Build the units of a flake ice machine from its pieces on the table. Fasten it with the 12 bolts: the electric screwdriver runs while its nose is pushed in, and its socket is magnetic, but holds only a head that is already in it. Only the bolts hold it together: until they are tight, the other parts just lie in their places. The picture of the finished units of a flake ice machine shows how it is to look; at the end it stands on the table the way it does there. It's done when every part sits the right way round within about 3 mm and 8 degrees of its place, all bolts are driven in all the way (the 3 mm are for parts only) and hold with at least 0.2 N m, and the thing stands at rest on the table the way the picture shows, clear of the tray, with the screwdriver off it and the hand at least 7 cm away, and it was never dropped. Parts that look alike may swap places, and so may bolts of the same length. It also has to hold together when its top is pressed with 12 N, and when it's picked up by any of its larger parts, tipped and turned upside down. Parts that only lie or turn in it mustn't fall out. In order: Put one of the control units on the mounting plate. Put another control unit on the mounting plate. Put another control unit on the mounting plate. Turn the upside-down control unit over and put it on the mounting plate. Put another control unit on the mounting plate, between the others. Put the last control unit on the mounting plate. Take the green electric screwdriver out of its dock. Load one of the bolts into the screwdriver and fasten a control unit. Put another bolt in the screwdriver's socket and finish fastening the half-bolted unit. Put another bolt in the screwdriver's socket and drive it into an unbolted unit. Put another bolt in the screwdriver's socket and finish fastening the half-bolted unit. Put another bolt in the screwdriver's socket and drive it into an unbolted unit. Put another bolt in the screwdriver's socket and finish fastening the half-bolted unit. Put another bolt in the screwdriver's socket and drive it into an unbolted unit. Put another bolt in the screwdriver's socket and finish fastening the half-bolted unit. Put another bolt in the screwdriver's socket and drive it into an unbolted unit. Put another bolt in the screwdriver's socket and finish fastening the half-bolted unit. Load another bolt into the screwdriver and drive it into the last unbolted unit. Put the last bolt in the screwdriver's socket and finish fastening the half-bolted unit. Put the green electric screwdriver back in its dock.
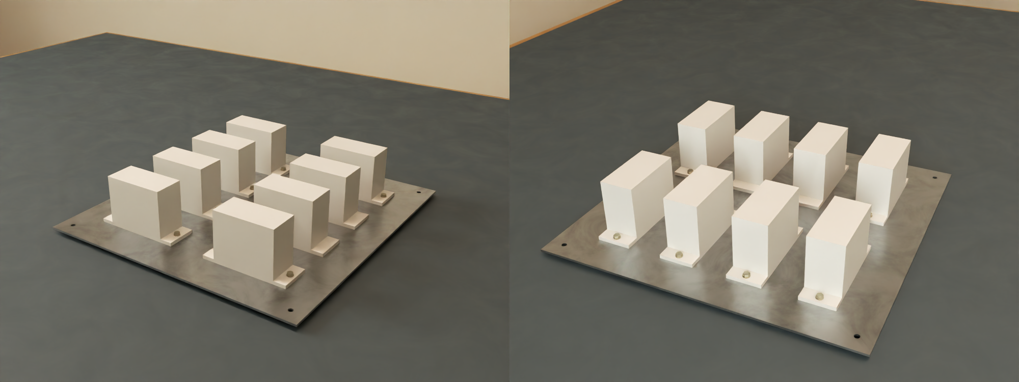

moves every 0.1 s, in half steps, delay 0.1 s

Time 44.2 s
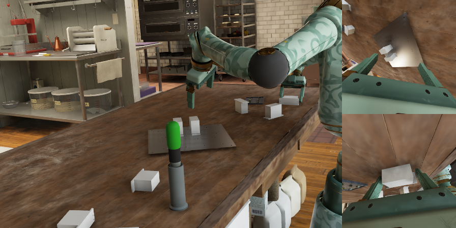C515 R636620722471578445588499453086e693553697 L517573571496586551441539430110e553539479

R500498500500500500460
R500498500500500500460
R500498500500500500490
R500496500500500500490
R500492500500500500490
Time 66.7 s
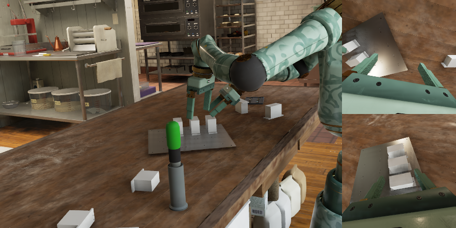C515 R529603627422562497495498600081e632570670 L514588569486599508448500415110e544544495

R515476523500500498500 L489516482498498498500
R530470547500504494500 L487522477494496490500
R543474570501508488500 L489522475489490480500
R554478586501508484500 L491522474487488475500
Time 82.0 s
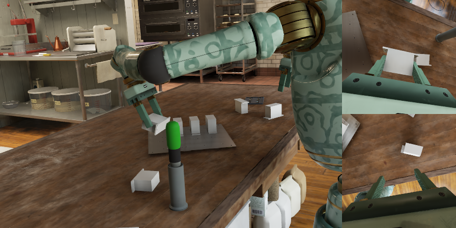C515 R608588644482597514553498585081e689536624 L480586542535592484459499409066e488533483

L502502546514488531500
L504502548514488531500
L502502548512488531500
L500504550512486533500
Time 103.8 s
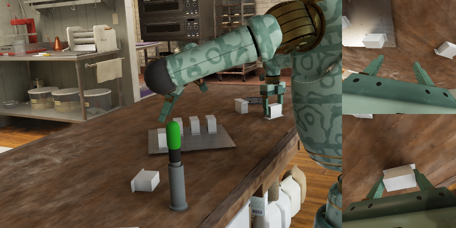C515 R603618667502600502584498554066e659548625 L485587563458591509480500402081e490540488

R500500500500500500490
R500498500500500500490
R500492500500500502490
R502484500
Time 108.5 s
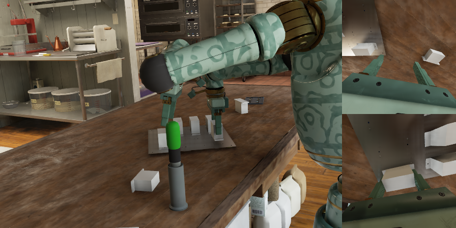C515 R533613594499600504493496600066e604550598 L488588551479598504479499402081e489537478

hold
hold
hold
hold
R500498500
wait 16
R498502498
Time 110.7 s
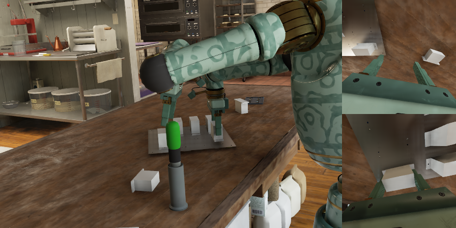C515 R533613594499600503493496600066e604550598 L488588551479598504479499402081e489537478

R498504498498500500500
R498506500
R500504500
R500502500
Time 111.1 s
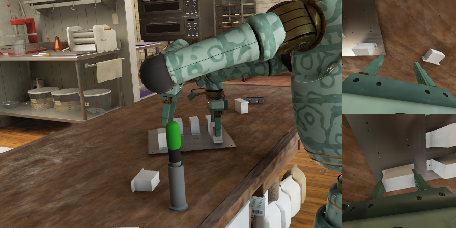C515 R533614594499600502493497600066e604550597 L488588551479598504479499402081e489537478

R502502500
R502502498
R502502500
R500502500
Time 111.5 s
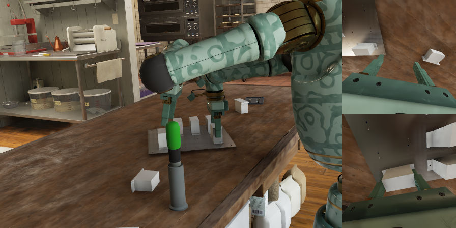C515 R533615594499600503493497600066e604551597 L488588551479598504479499402081e489537478

R500504500
R502504498
hold
R500504500
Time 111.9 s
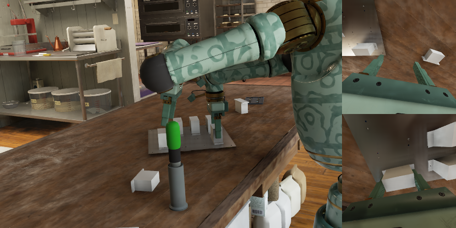C515 R533616594499600503493497600066e604551596 L488588551479598504479499402081e489537478

hold
R500498500
hold
hold
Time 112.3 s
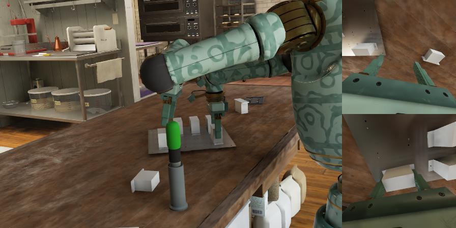C515 R533616594499600503493497600066e604551596 L488588551479598504479499402081e489537478

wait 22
R500500500500500500515
hold
hold
hold
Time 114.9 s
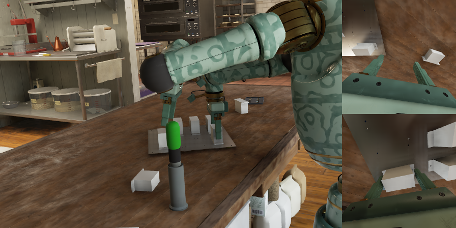C515 R533616594499600503493497600081e604551596 L488588551479598504479499402081e489537478

hold
R502486498
R500468498
R500458500
R502456500
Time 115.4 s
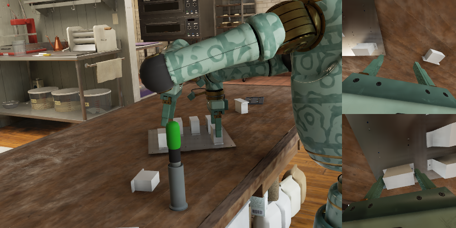C515 R533612594499600503493497600081e604549598 L488588551479598504479499402081e489537478

R504460500
R504468500
R502480500
R500490500
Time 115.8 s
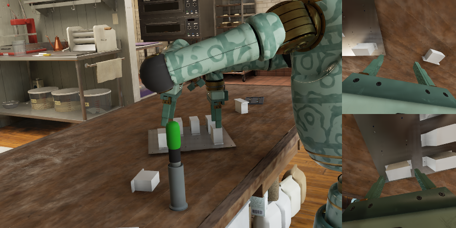C515 R533605594499600503493497600081e605547600 L488588551479598504479499402081e489537478

hold
hold
hold
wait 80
R510490506
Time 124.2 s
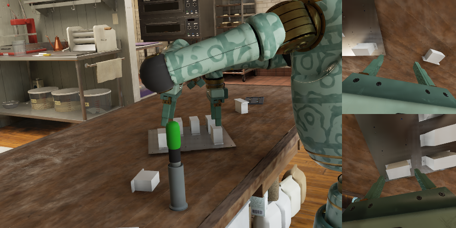C515 R533604594499600503493497600081e604546600 L488588551479598504479499402081e489537478

R523480515502500496500
R546474534501502486500
R567476553501504476500
R581484562500506468500
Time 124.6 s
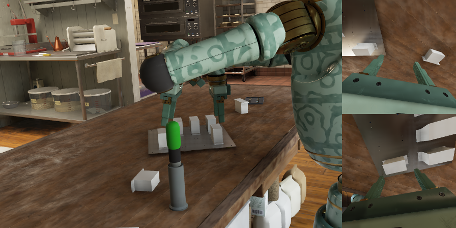C515 R540600599506600503494497600081e608544606 L488588551479598504479499402081e489537478

R587492564500506466506
R581496556500506468500
R568496547501506472500
R554498535499504476500
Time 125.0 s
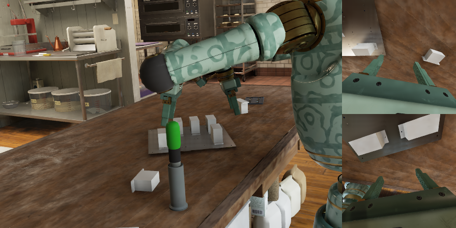C515 R555598610525597503497498600087e612541611 L488588551479598504479499402081e489537478

R539500528499504484500
R523500517500502490500
hold
R502500500
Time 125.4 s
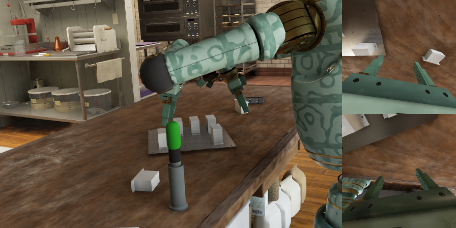C515 R564598616537593502500499600087e614539613 L488588551479598504479499402081e489537478

hold
hold
B501499501
B503495504
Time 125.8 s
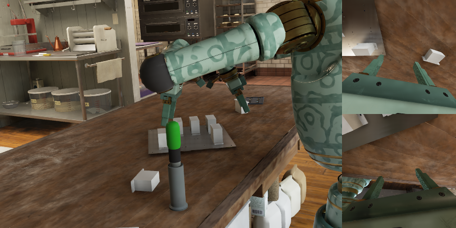C515 R564598616538593502499498600087e614539613 L488588551479598504479499402081e489537478

B506490508
B509484513
B512478517
B515474521
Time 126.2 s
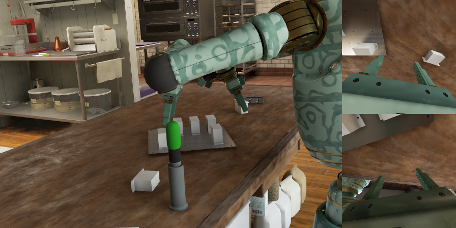C515 R563598620538593503496498600087e613539617 L489588553479598503482500402081e491537479

B518470525
B521465528
B523462531
B524459533
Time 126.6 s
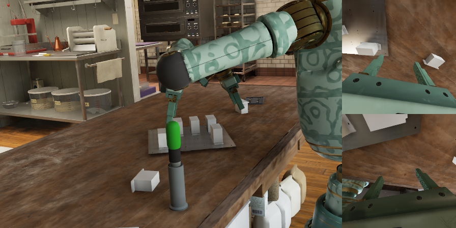C515 R560598630537593506489498599087e610539630 L491588557479598502490500401081e498537483

B525457534
B526457535
B526458535
B526457535
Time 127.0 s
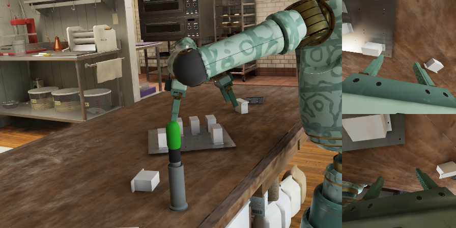C515 R554598643537593509479498598087e605539647 L494588563479598499500499400081e508537490

B525458533
B523461531
B521465528
B519468526
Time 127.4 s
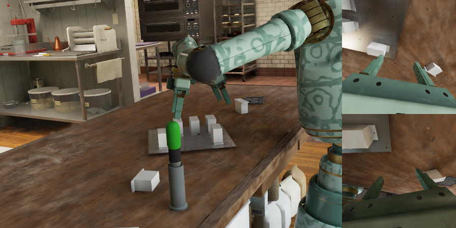C515 R548598654536593513469499595087e597539664 L495588570479598497509499400081e517537498

R500498498 B516472522
B513477518
B510483514
B507489510
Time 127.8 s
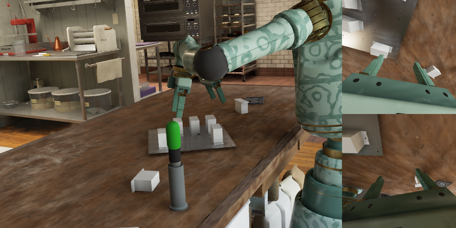C515 R543598662535593515463499593087e591539676 L496588574479598496516499401081e523537505

B503494505
hold
hold
hold
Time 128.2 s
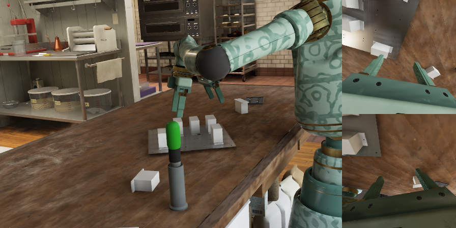C515 R542598662534593516462498593087e590539678 L496588574479598496517499401081e524537506

hold
hold
hold
hold
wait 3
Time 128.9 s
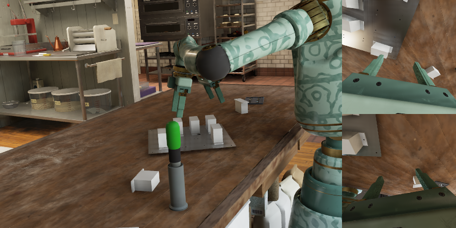C515 R542598662534593516462498593087e590539678 L496588574479598496517499401081e524537506

hold
R509500512502500496500
R517502529504502492500
R530506549505504486500
R541508564507506480500
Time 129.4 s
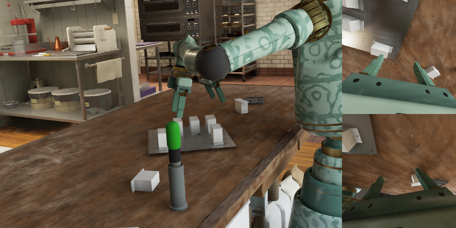C515 R545599666538591517463498593087e590539679 L496588574479598496517499401081e524537506

R550510574509506476500
R552510578509506474500e507490516
R550510578509506474500
R547510572507506476500
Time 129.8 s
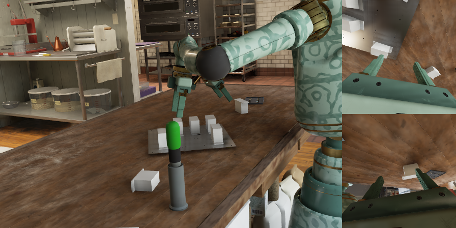C515 R556601684557580520468499595087e593538683 L496588574479598496517499401081e524537506

R545514560507506480500e502500500
R540518548505504484500
R528518535504502490500
R517518521
